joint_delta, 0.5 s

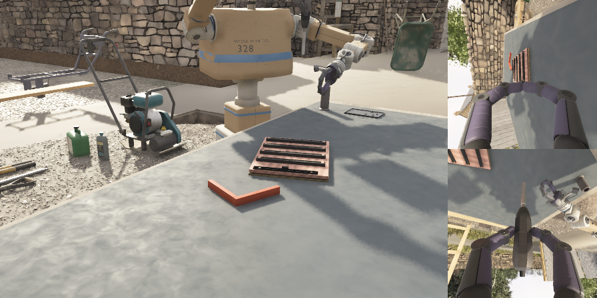R joints 138 -1 -115 38 -66 59 0, 531 -44 1189, 28 53 -80, -87 50 2, 22, tips 0 -19 146, 0 20 145. L joints 69 47 -79 107 -19 -2 83, 494 66 913, 44 -83 -35, -32 22 -92, 0, tips 0 8 129, 0 -5 130. Torso joints 408. Base. Camera 1783 -871 1196, -87 37 -33, 39 92 0

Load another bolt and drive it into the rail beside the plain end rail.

R502499497498501504501485t500531484i500454469 L394394588411572547876500t500497498i500506496 T499
